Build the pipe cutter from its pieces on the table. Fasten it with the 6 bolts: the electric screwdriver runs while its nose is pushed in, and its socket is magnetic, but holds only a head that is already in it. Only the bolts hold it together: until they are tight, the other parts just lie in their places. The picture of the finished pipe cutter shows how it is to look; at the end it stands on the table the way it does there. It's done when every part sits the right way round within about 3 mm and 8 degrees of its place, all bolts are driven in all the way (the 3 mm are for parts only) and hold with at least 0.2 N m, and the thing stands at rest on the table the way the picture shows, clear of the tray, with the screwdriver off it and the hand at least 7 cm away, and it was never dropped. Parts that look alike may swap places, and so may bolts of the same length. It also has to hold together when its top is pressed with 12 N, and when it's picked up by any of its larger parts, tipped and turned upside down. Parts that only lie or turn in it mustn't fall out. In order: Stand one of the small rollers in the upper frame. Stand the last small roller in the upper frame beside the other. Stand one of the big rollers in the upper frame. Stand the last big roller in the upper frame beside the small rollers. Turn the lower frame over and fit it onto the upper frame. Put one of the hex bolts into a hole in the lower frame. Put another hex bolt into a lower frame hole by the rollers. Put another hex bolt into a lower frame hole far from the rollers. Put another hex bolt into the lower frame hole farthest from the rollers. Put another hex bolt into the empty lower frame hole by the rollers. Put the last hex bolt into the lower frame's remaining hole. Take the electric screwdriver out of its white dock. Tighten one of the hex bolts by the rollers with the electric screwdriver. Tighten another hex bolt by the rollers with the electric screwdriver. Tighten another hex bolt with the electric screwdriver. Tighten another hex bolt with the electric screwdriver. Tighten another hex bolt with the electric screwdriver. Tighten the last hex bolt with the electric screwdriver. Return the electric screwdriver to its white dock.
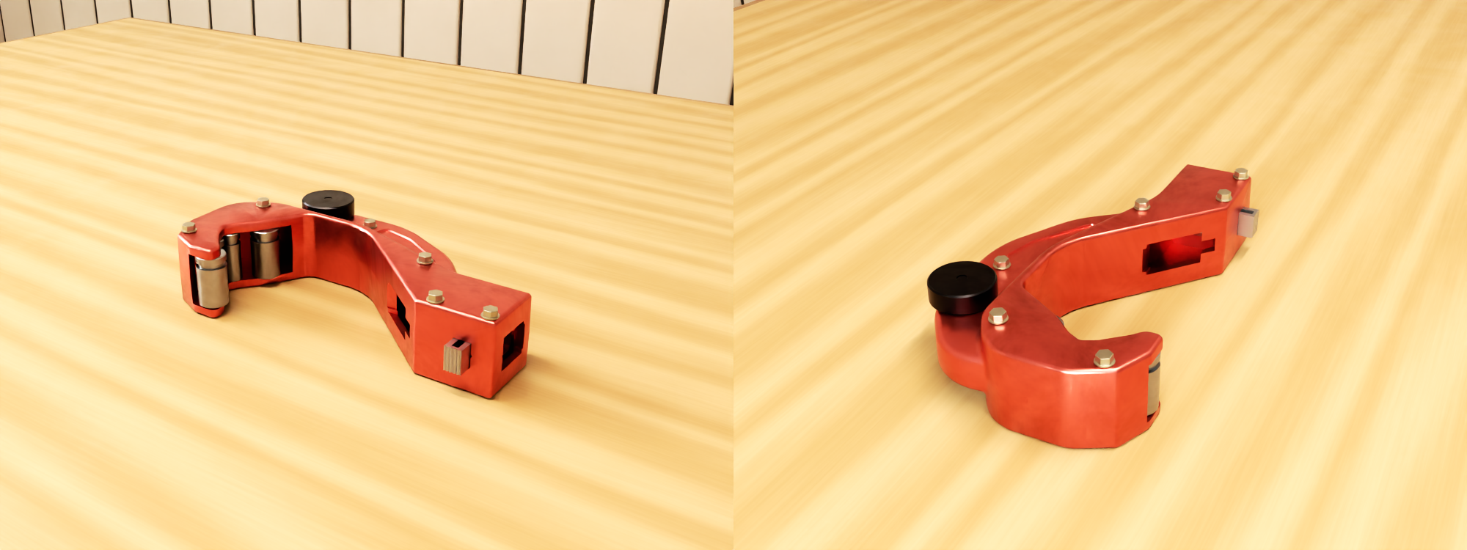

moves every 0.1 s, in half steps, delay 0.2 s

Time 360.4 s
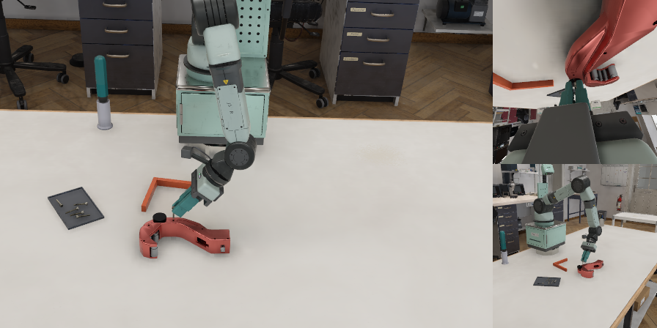C534 R473758577436577495508500400009e492636601

hold
hold
R498500501
hold
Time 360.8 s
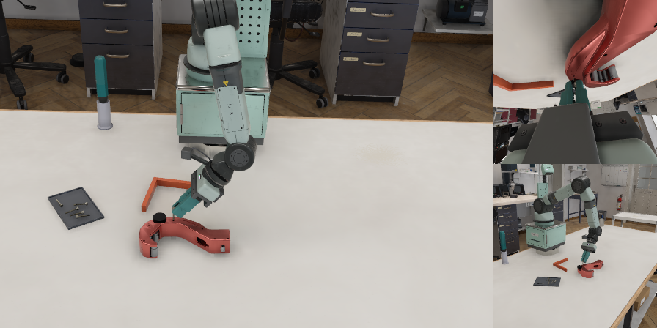C534 R473759577436577495508500400009e493637601

hold
R500502500
hold
hold
hold
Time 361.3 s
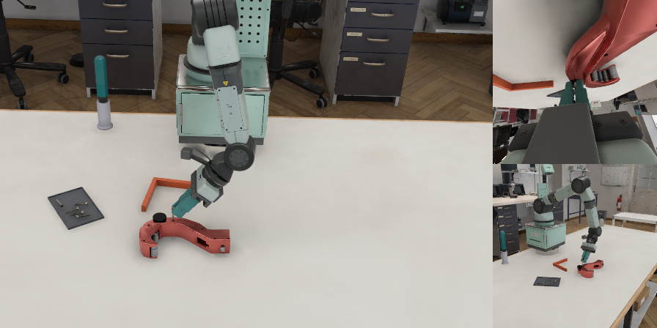C534 R472759577436577495508500400009e492637601

R500502500
R500504500
R500506500
R500506500
R500506500
R500500500
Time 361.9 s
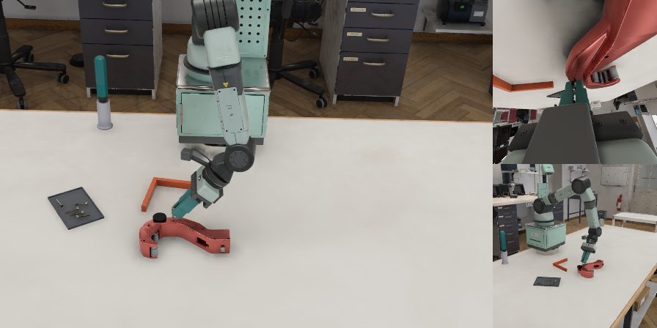C534 R472760577436577495508500400009e493638600

hold
hold
hold
hold
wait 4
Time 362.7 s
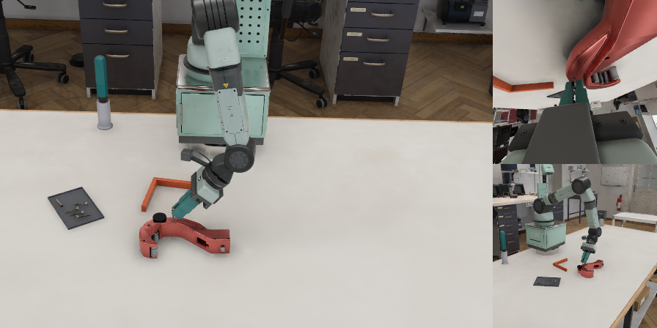C534 R472760577436577495508500400009e493638600

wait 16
R500502500
R500506500
R500510500
R500500500
hold
hold
hold
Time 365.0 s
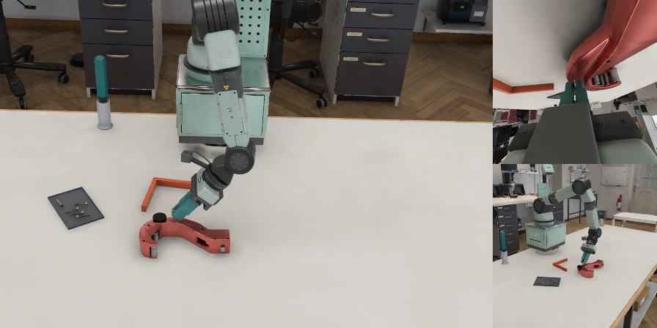C534 R472761577436577495508500400009e493639600

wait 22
R500502500
R501502502
R501502502
R500502500
R499502498
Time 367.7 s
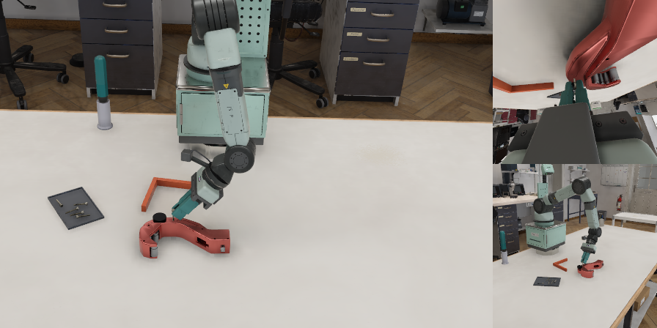C534 R473761577436577495508500400009e493638600

R499502498
hold
hold
R502502499
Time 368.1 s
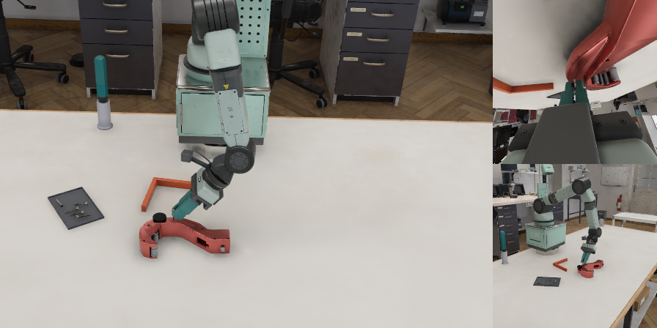C534 R473761577436577495508500400009e493639600

hold
R500502500
hold
hold
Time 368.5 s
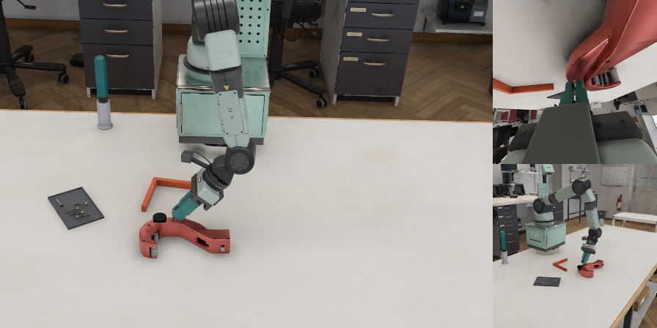C534 R473761577436577495508500400009e493639600

hold
hold
hold
Re554492508
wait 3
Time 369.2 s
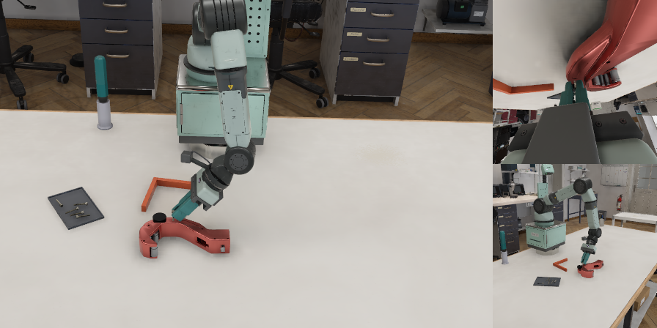C534 R473761577436577495508500400009e497638600

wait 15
R500502500
R500508500
R502510499
R503506501
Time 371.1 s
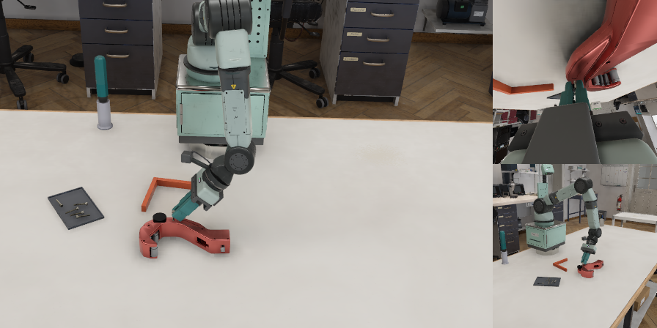C534 R473762577436577495508500400009e500638601

hold
hold
hold
hold
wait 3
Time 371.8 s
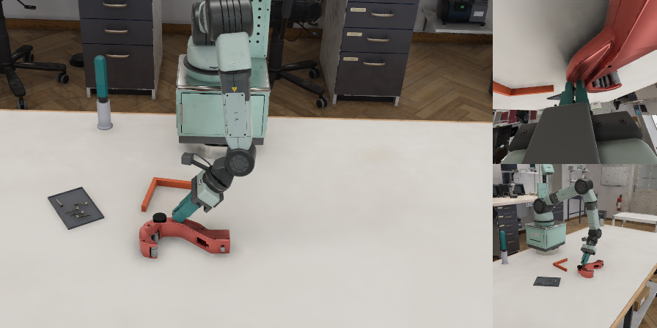C534 R473763577436576495508500400009e500639600

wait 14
R502500499500500500505
hold
hold
R500500500
hold
hold
hold
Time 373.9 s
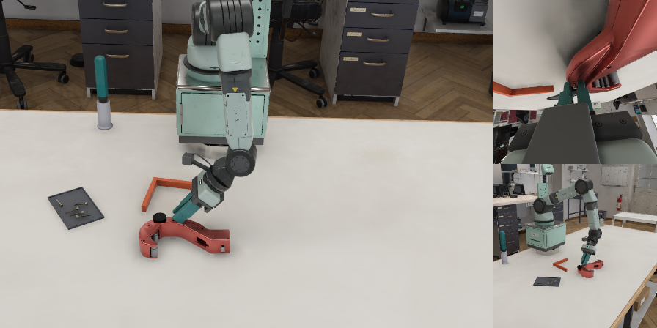C534 R473763577436576495508500400014e501640600

hold
hold
hold
hold
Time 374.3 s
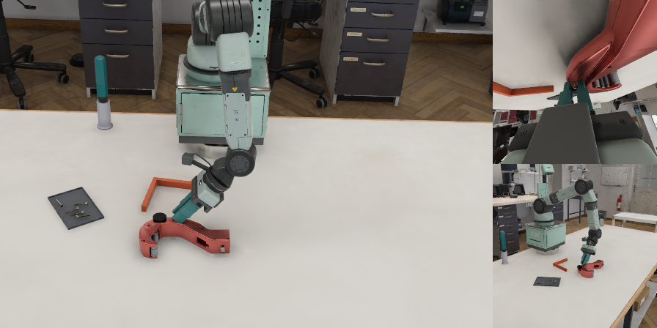C534 R473763577436576495508500400014e501640600

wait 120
R500490500
R502478499
R501466502
R499460503
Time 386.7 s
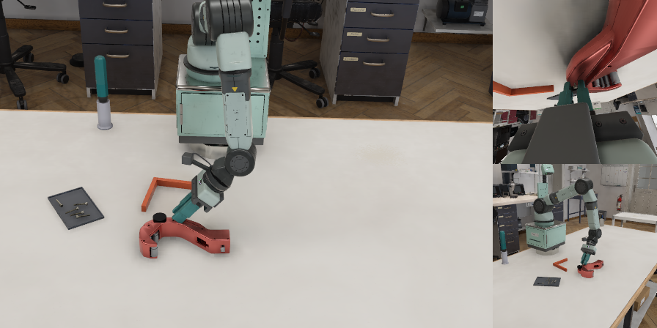C534 R473762577436576495508500400014e500639601

R494458502501508496500
R488460502501518491500
R479472506500530487500
R471484508500542481500
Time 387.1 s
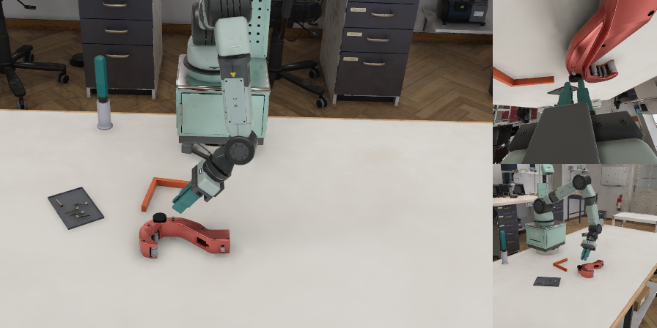C534 R473754578437577496506500400014e498632604

R464496511496550478500
R460504512494556477500
R460506514492556477500
R458504513490556478500
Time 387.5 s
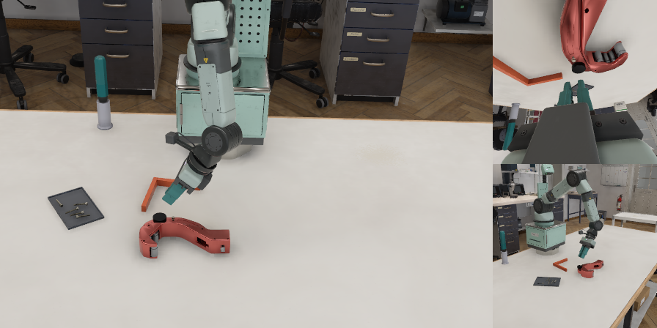C534 R467750579449585512476500403014e485627607

R460504512488556479500
R459504515484558480500
R459502515482558481500
R462502514481556483500
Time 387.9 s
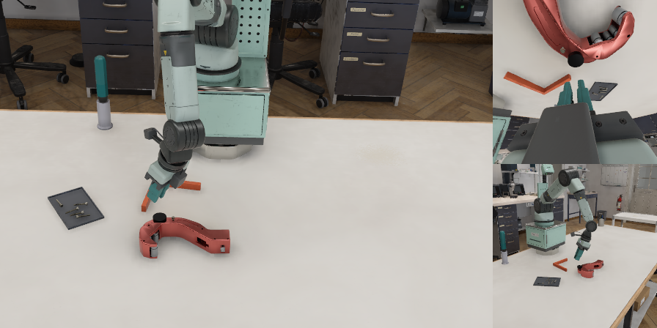C534 R458751582471593523439500421014e469626610

R462502512478556487500
R462502512477556489500
R461502510478556491500
R459504510476556494500
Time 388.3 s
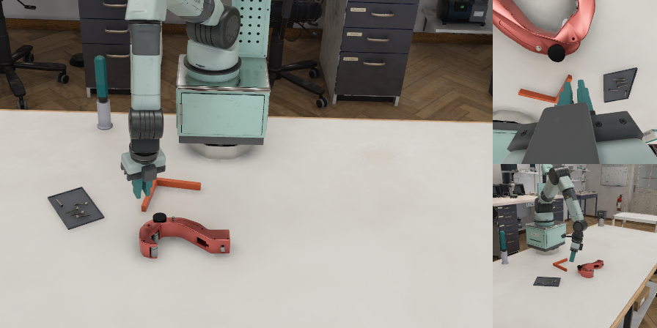C534 R450752585492598516411500455014e456623617

R459506510475556496500
R460506514474556499500
R460506514475556501500
R460506514476556504500
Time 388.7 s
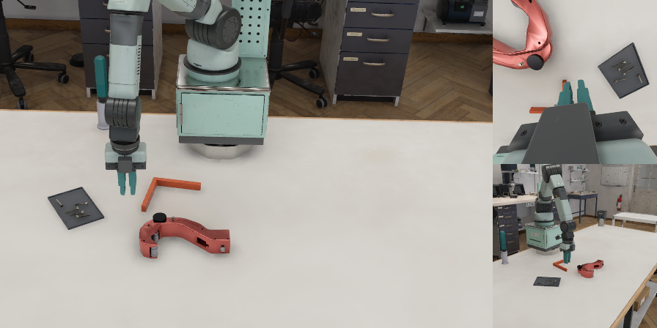C534 R441752587500600500400500495014e448621624

R460506514477556506500
R458502513476556511500
R456502514477558513500
R460504512479556514500
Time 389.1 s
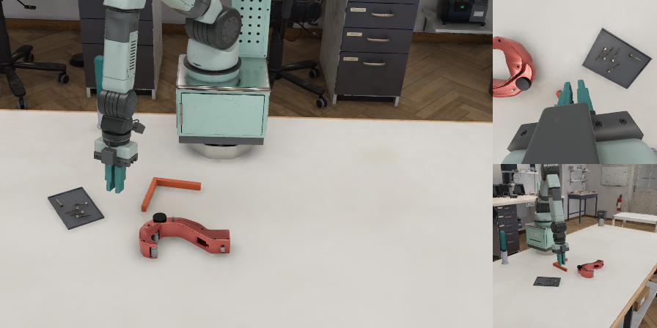C534 R432754591493598483407500537014e448619626

R460506512483556517500
R459506510483556519500
R458506513486558520500
R459504515488556521500
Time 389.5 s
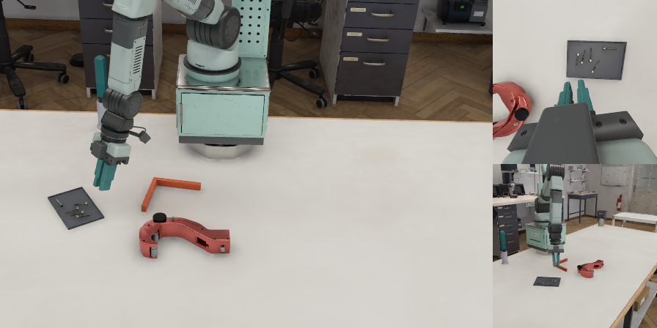C534 R423755593473593475431500573014e455621620

R465510510491550522500
R469520509494544519500
R477532508497534514500e555562451
R483540506498526511500
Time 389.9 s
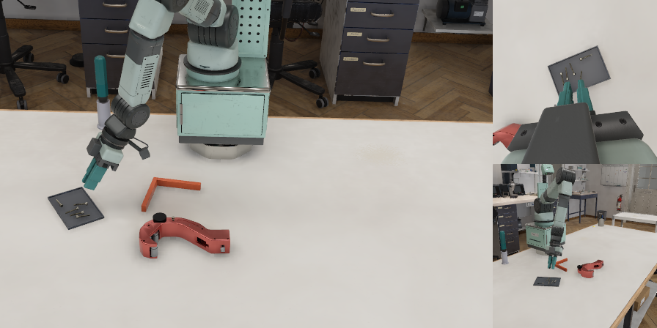C534 R414756596450585482467500594014e467628609

R491538503498514507500
R496528501
R500516500
hold
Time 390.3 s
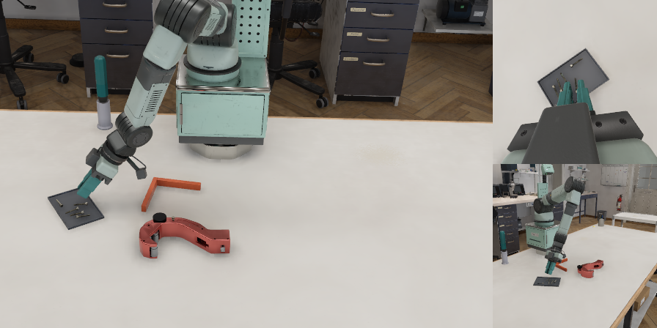C534 R410763598441580491486500599014e475640600

hold
R502500499
hold
R500500500
hold
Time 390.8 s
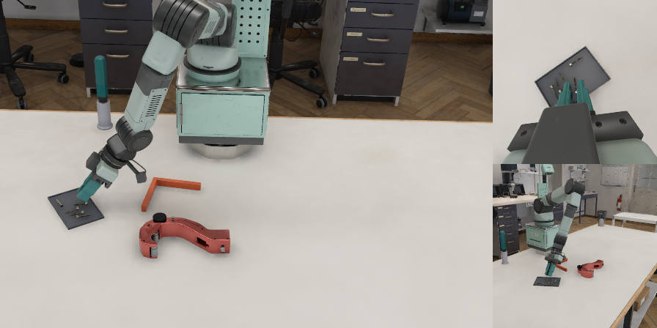C534 R410765598441580491486500599014e474642600

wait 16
R500500500501502502500
R500502500
R499504498500502500500
R497506499
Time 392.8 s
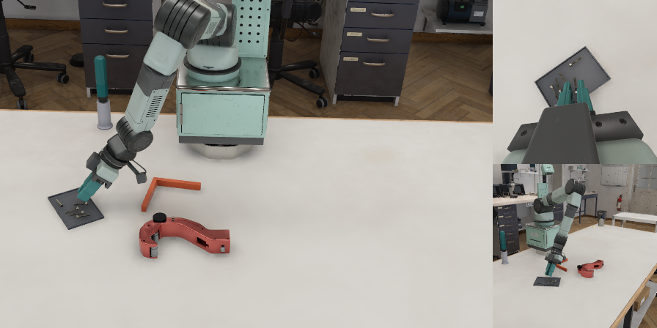C534 R410765598440580492486500599014e475643599

R498508501500502500500
R500510500500502500500
R500510500
R500510500
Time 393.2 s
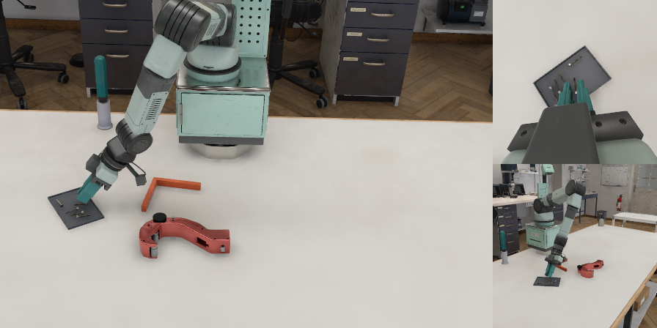C534 R410767598440580493488500599014e475644599

R498510501
R498510501
R500508500
R499504498
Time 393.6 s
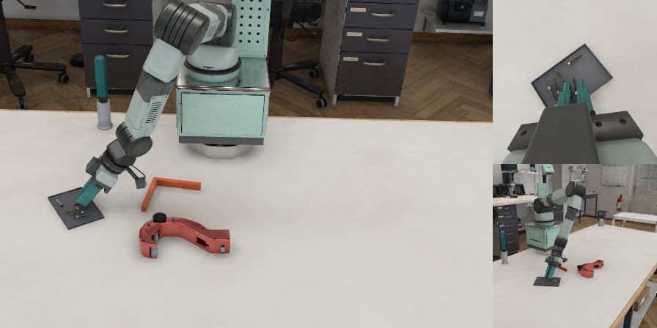C534 R409769598440580493488500599014e475646598

R499502498
hold
R500502500
hold
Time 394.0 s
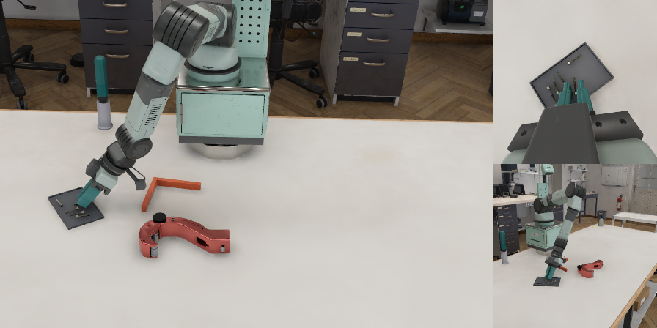C534 R409770598440580493488500599014e474647597

R500502500
R500502500500500500495
R500500500
hold
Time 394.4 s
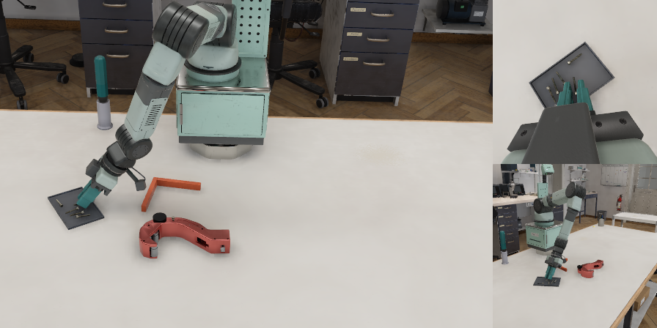C534 R409770598440580493488500599014e474648597

R498500501500500500497
R500500500
hold
R500500500500500500497
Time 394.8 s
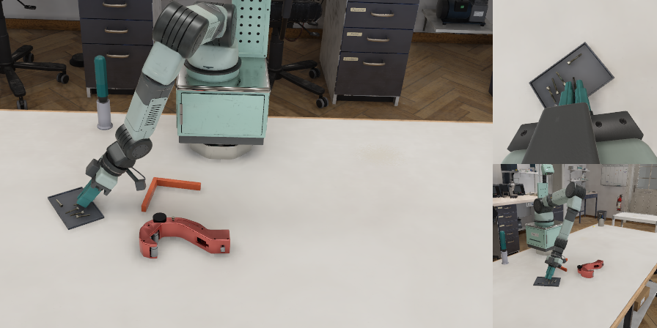C534 R409770598440580493488500599009e474648597

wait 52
R500492500
R502480499
R502464499
R504454501
R514448491501500491500
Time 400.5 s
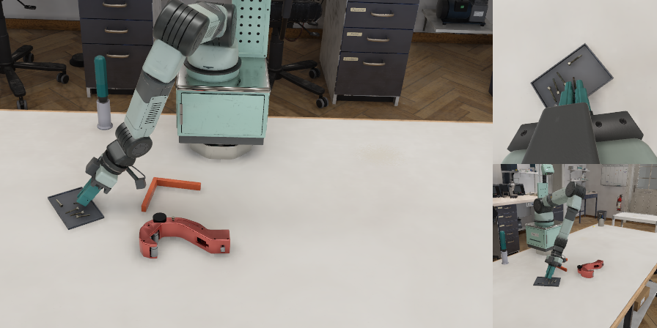C534 R409769598440580493488500599009e475646598

R524448479505502477500
R538460463505502462500
R551472448507502449500
R557480441509502443500
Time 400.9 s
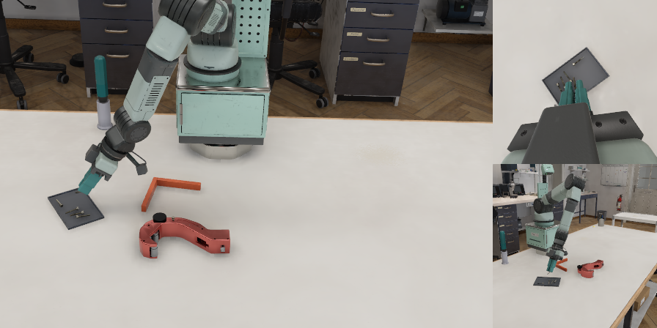C534 R412759596444583493488500599009e478634603

R560486442509502442500
R561488440508502440500
R560486436508502440500
R564486435508500440500
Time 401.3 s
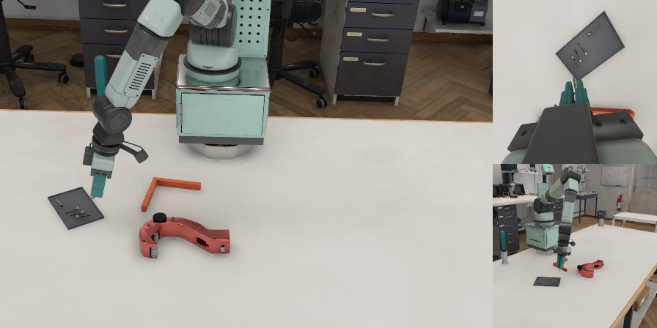C534 R423753585478598498489499599009e473627608

R566486436506500439500
R564488437506502439500
R560490436506502440500
R557494441508502444500
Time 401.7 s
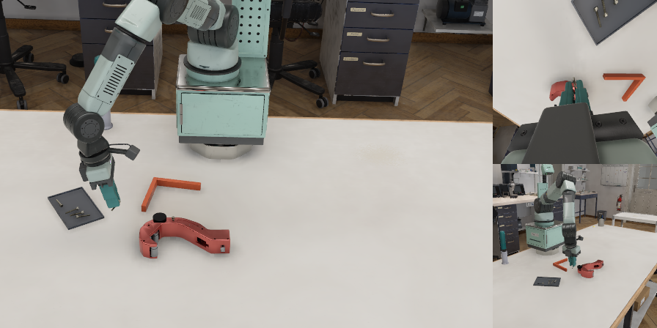C534 R438749569528596504489499599009e461634608

R552500449505502449500
R541516462502502459500
R533532473502502470500
R520536484502502482500
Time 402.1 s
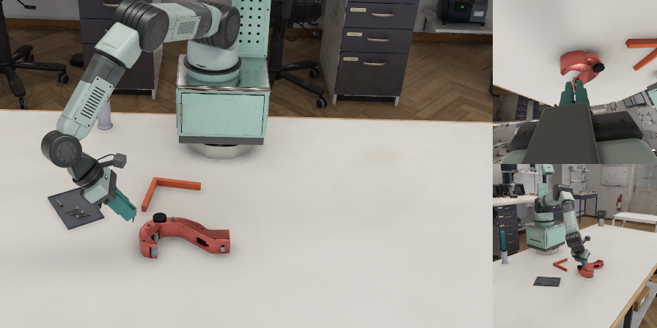C534 R450747557563577508490498599009e450651604

R508528493
R501516497
hold
hold
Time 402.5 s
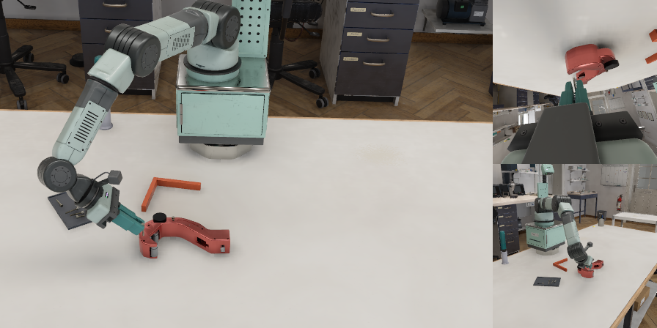C534 R455753553574567508490499600009e447664603

R500500500
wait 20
R500502500
R501502502
R501504504
R501506502
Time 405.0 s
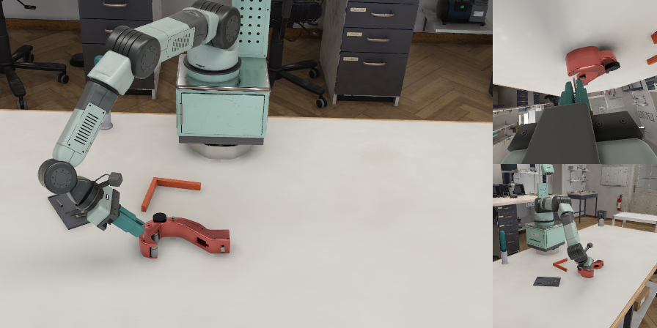C534 R455754553574567508490499600009e446665602

R500506500
R500504500
R500504500
hold
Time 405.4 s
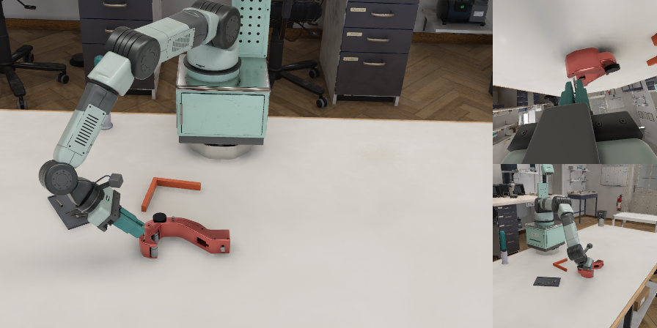C534 R455755553574567508490499600009e446665602

R500504500
hold
R500504500
hold
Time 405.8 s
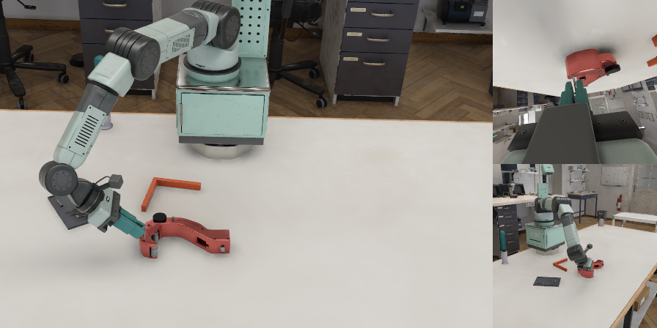C534 R455756553574567508490499600009e446666602

R501502502
R501502502
hold
hold
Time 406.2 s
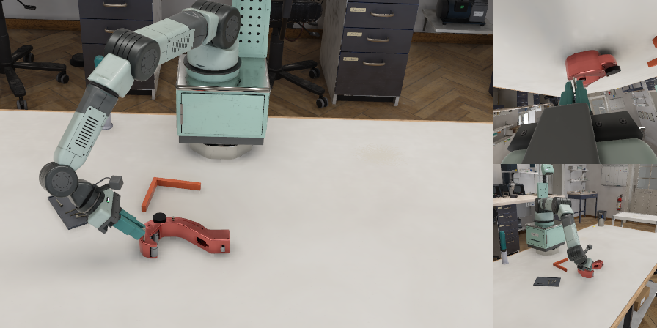C534 R455757553574567508490499600009e446666602

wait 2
R500502500
hold
R500502500
R500504500
R500506500
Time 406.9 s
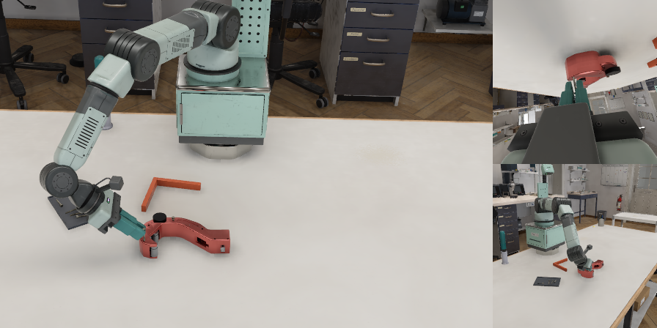C534 R455757554574567508490499600009e446666602

R500500500
hold
hold
hold
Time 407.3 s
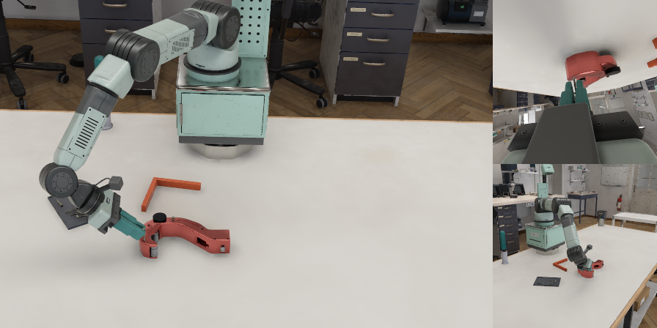C534 R455757554574567508490499600009e446667602

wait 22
R499502498
hold
R499504498
hold
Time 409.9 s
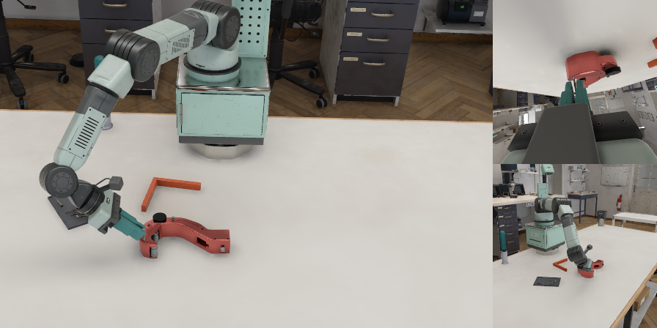C534 R455757553574567508490499600009e446667602

R499500498
hold
R500502500
hold
R501502502
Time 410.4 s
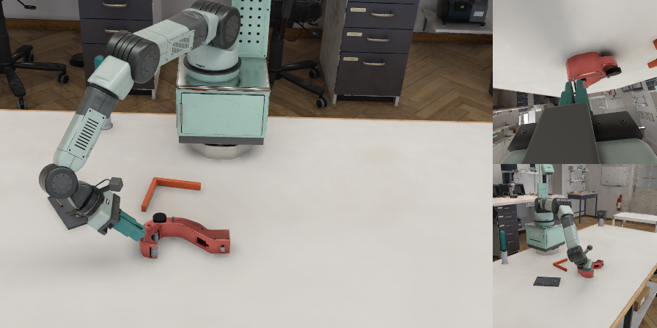C534 R455758553574567508490499600009e446667602

R501502502
hold
R498504501
hold
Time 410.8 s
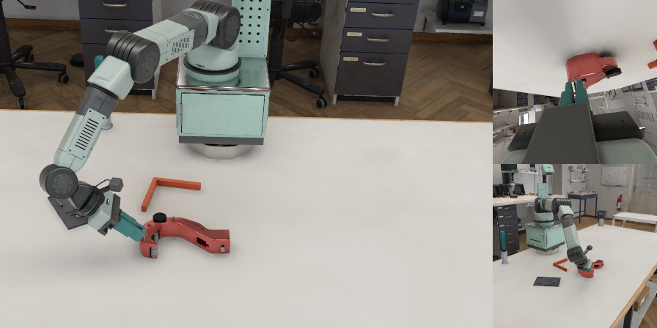C534 R455758553574567508490499600009e446667602

R500502500
R500502500
hold
hold
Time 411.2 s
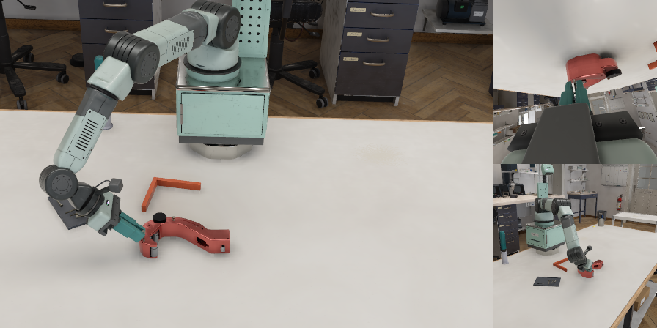C534 R455758553574567508490499600009e446668602

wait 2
Re484502508
Re484502508
Re486502507
Re488502507
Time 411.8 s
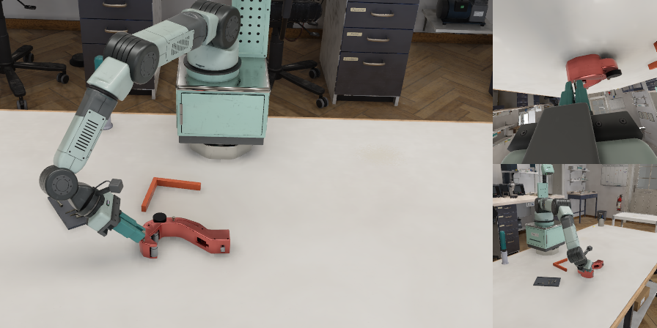C534 R455759553574567508490499600009e446668602

Re488502507
Re488502507
Re488502507
Re488502507
Re488502507
Re488502507
Re488502507
Re488502507
Re488502507
Re488502507
Re488502507
Re488502507
Re488502507
Re488502507
R500500500500500500505e488502507
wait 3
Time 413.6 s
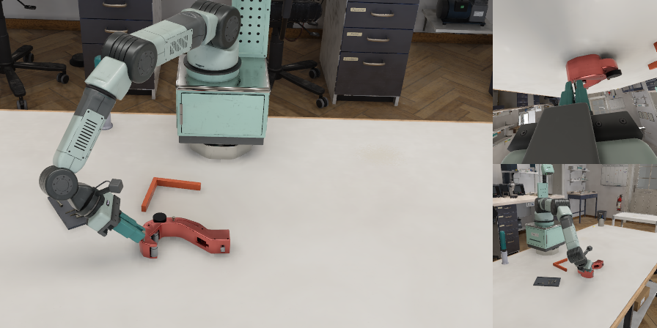C534 R455759553574567508490499600009e444668603

hold
hold
hold
hold
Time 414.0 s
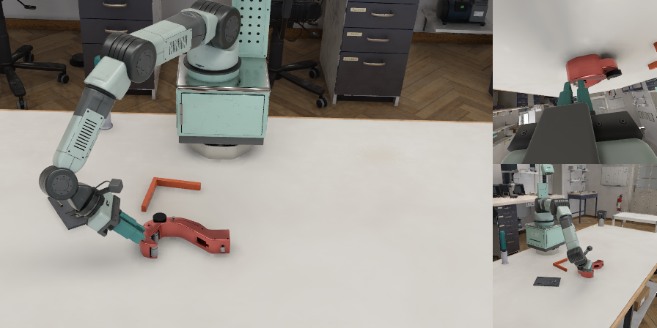C534 R455759553574567508490499600014e444668603

hold
hold
hold
hold
